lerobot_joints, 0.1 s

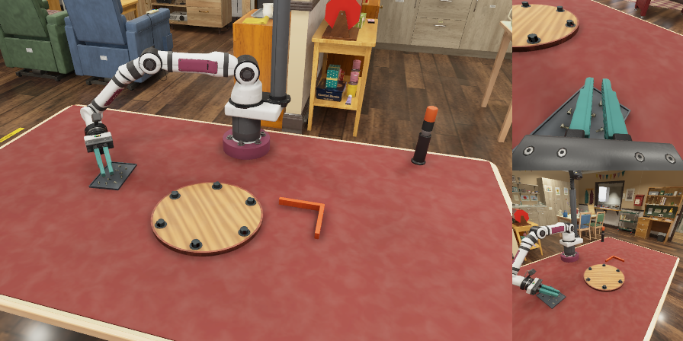R joints 70 78 57 26 105 8, 346 -342 50, 69 60 -40, 66 -75 1, 12. Camera 1225 368 724, -81 -22 -54, -27 96 1
{"j1.pos": 70.0, "j2.pos": 77.8, "j3.pos": 56.9, "j4.pos": 25.9, "j5.pos": 105.1, "j6.pos": 7.9, "grip.pos": 15}

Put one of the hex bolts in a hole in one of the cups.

{"j1.pos": 71.2, "j2.pos": 84.0, "j3.pos": 48.7, "j4.pos": 25.2, "j5.pos": 108.2, "j6.pos": 8.4, "grip.pos": 15}
